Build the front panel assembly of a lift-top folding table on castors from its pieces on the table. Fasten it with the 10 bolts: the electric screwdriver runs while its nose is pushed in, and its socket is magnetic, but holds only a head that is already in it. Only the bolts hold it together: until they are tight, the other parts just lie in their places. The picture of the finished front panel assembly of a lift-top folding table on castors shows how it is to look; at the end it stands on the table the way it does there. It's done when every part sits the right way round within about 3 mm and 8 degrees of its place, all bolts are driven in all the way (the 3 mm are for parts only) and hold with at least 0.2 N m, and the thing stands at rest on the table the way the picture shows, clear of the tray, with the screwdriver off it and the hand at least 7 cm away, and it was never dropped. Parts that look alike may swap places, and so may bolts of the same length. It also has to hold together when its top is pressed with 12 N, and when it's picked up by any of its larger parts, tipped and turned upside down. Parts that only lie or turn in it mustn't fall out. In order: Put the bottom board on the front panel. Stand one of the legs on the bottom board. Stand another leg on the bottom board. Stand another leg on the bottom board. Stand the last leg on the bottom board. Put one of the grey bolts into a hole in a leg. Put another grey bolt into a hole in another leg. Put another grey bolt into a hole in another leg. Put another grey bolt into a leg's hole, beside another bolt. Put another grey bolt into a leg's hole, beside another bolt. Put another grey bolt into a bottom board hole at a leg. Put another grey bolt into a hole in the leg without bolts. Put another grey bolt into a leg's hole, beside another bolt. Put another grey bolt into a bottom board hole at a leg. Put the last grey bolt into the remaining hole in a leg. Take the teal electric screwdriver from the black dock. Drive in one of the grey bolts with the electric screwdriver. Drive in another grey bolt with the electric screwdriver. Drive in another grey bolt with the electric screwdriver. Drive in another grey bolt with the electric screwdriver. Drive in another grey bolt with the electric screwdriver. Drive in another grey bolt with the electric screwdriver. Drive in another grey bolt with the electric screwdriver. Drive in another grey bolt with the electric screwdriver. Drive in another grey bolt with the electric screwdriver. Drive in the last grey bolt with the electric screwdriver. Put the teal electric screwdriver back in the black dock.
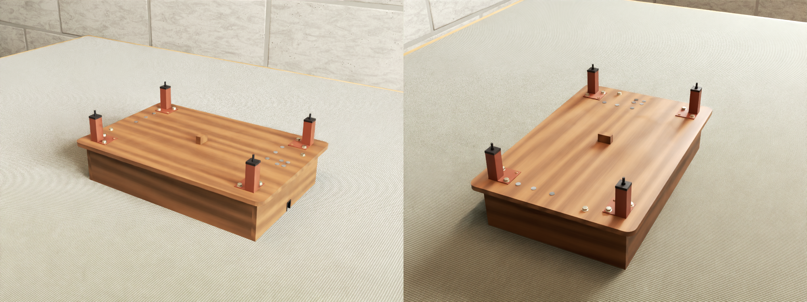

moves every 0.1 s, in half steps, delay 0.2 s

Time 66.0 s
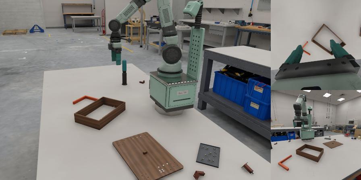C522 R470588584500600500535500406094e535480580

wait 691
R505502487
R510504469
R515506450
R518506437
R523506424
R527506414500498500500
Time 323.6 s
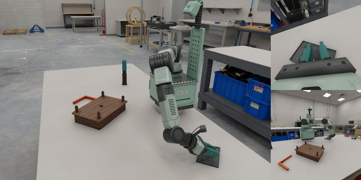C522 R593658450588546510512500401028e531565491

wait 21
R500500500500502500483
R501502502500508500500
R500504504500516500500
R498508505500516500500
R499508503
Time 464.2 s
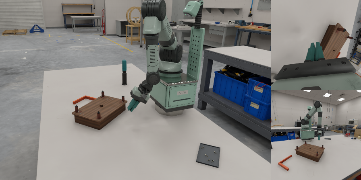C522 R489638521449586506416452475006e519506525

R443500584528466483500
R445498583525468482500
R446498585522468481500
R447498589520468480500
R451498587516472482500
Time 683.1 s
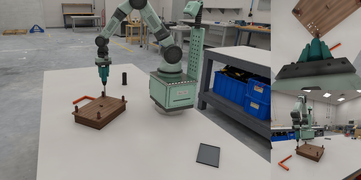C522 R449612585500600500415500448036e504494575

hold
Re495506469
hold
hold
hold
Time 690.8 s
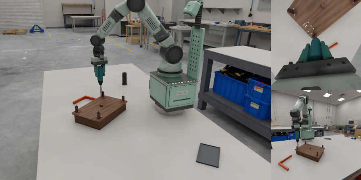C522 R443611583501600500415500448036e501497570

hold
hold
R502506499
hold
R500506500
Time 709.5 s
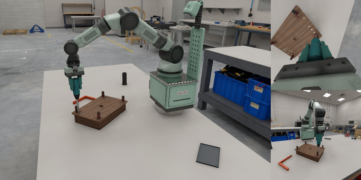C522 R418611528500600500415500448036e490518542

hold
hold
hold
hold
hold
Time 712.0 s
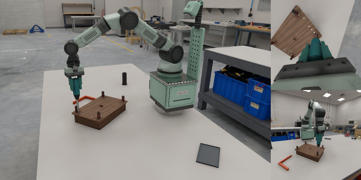C522 R418612528500600500415500448036e489518544

hold
hold
hold
hold
hold
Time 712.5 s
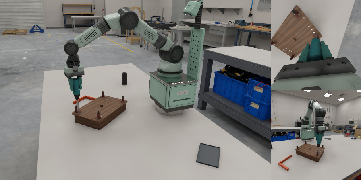C522 R418612528500600500415500448036e489518544

hold
hold
hold
hold
hold
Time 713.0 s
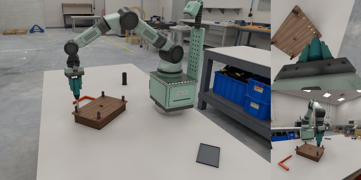C522 R418612528500600500415500448036e489518544

hold
hold
hold
hold
hold
hold
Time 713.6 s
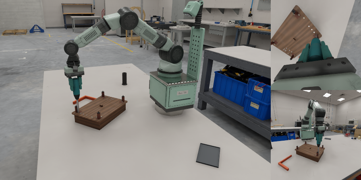C522 R418612528500600500415500448036e489518544

hold
hold
hold
hold
hold
hold
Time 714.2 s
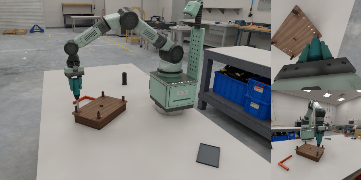C522 R418612528500600500415500448036e489518544

hold
hold
hold
hold
hold
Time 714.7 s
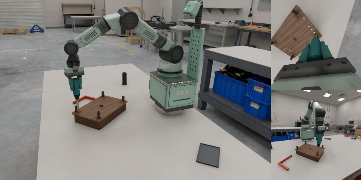C522 R418612528500600500415500448036e489518544

hold
hold
hold
hold
hold
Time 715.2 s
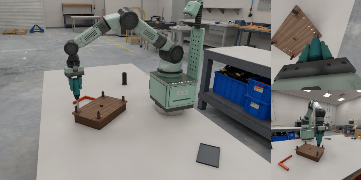C522 R418612528500600500415500448036e489518544

hold
hold
hold
hold
hold
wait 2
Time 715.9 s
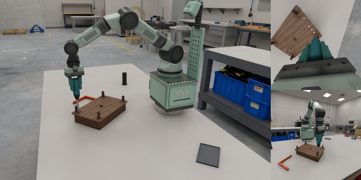C522 R418612528500600500415500448036e489518544

hold
hold
hold
hold
hold
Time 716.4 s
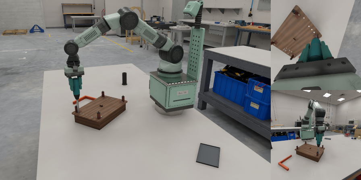C522 R418612528500600500415500448036e489518544

hold
hold
hold
hold
hold
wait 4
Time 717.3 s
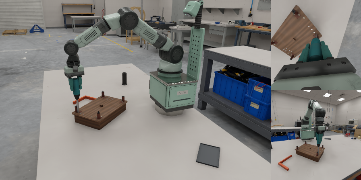C522 R418612528500600500415500448036e489518544

hold
hold
hold
hold
hold
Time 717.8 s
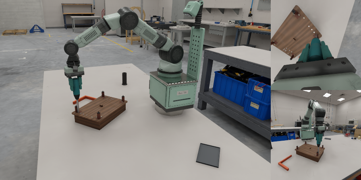C522 R418612528500600500415500448036e489518544

hold
hold
hold
hold
hold
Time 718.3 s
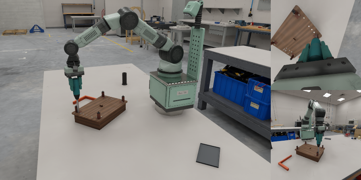C522 R418612528500600500415500448036e489518544

hold
hold
hold
hold
hold
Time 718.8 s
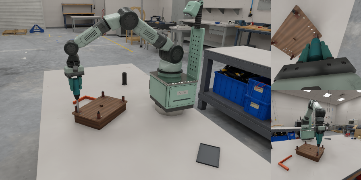C522 R418612528500600500415500448036e489518544

hold
hold
hold
hold
hold
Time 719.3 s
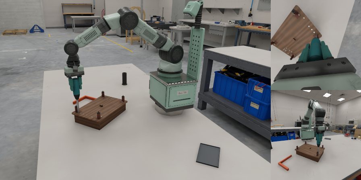C522 R418612528500600500415500448036e489518544

hold
hold
hold
hold
hold
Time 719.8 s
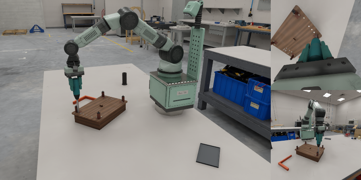C522 R418612528500600500415500448036e489518544

hold
hold
hold
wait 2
R503504497503500501500
R506500489508500503500
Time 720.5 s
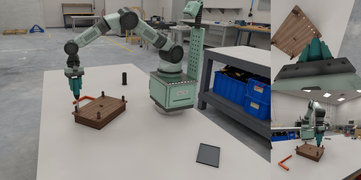C522 R418612528500600500415500448036e489518544

R509500476518500507500
R514506463526500510500
R517510460532500512500
R515512460532500512500
R514514463531500510500
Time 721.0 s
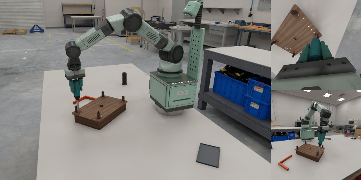C522 R420612520493598519414504448036e495520531

R512512468526500510500
R512494488511500504500
R509470511492500497500
R500458535479500492500
R490458551471498489500
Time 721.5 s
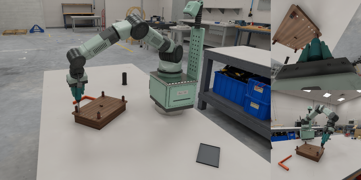C522 R424611515487593534414507449036e501523522

R482466558470494487500
R479470557470490487500
R482478547475490489500
R481482541479490492500
R482492530486492493500
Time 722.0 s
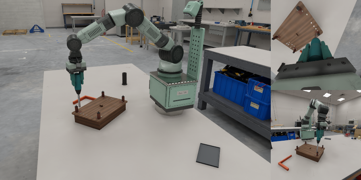C522 R420603529496600509417502444036e496513539

R482500519492496497500
R489504505497498499500
hold
hold
R500498500
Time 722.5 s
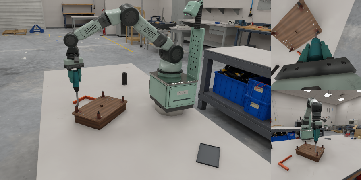C522 R416603534500600500420500439036e490513548

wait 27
R498500501
R496502502
R495504502
R492506501
R492506501
R492506501
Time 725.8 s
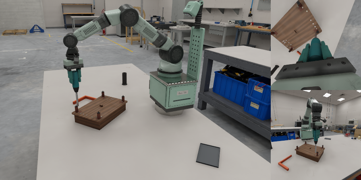C522 R415604534500600500420500439036e489515548

R493506503
R495508502
R496508502
R498508501
R500508500
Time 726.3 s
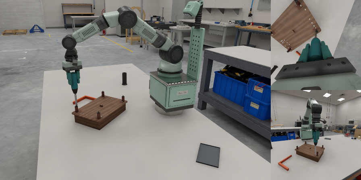C522 R413606535500600500420500439036e488517548

R500510500
R500510500
R500510500
R500508500
R500506500
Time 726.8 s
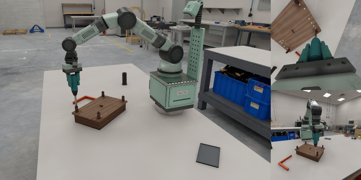C522 R413609535500600500420500439036e487518548

R502502499
R504500498
R503498497
hold
R502496499
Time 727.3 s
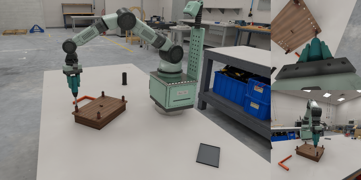C522 R414611535500600500420500439036e487518548

R504496498
hold
R502498499
hold
hold
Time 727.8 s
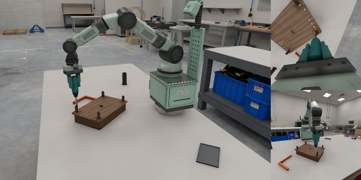C522 R414611534500600500420500439036e487518548

hold
R496498502
R496494502
R498490501
R500486500
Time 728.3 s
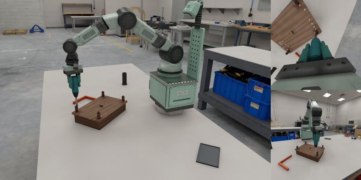C522 R414611534500600500420500439036e487518548

R500486500
R500486500
R500486500
R500486500
R502488499
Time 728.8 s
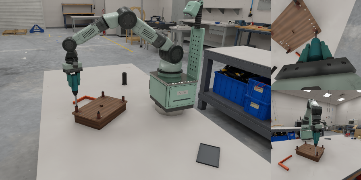C522 R414608534500600500420500439036e488517548

R504488500
R504488500
R504486498
R504486498
R504488500
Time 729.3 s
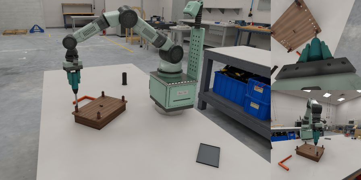C522 R415605534500600500420500439036e489515548

R504488500
R504486500
R503486501
R503488503
hold
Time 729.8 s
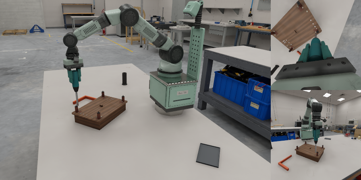C522 R416602534500600500420500439036e491513549

hold
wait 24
R502498499
R510502489507500506500
R519508479515500513500
R525510472516500517500
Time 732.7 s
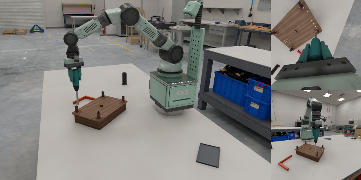C522 R416601534499600501420500440036e492512547

R525510473516500517500
R525510473516500517500
R525510473516500517500
R525510472518500516500
R525508473518500516500
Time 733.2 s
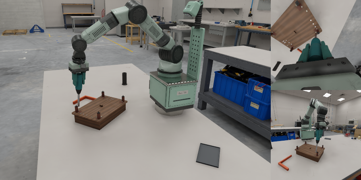C522 R422604528486598514421497439036e501509538

R527508473516500517500
R525510473515500515500
R514506483511500510500
R506500493
hold
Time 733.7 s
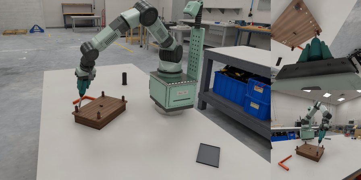C522 R430608520470591530421495439036e514511522

hold
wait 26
R500500500
R498504501
R497508503
R497508503
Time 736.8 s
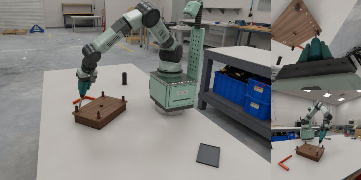C522 R430608520469590531421494439036e514512522

R497508503
R495508504
R495508504
R497508503
R496506502
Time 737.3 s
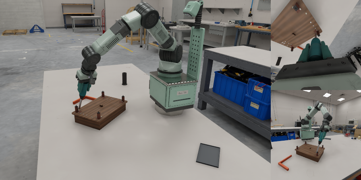C522 R429611521469590531421494439036e512513522

R496506502
R499504503
R499502503
R498500501
hold
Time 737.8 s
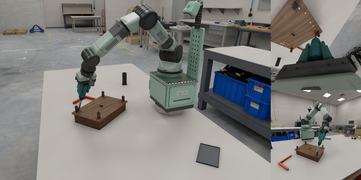C522 R428613522469590531421494439036e511514521

R500500500
R500502500
R498502501
hold
R499502503
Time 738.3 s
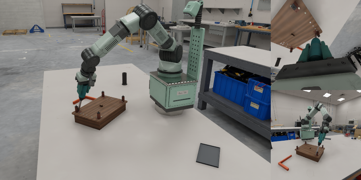C522 R428614522469590531421494439036e511515521

hold
R499504503
hold
R499504503
R499504503
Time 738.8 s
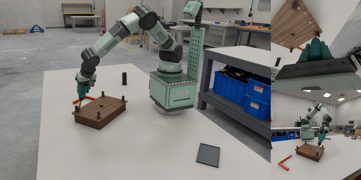C522 R428614522469590531421494439036e511515521

R499506503
hold
hold
hold
hold
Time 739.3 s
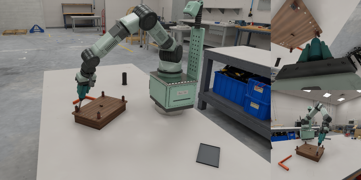C522 R428614522469590531421494438036e511515521

hold
hold
hold
Re505512487
hold
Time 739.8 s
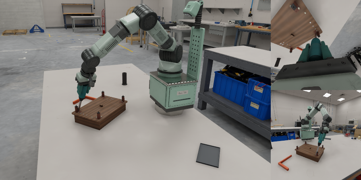C522 R428614522469590531421494438036e511515521

R498502501
R498500501
R500498500
R500496500
hold
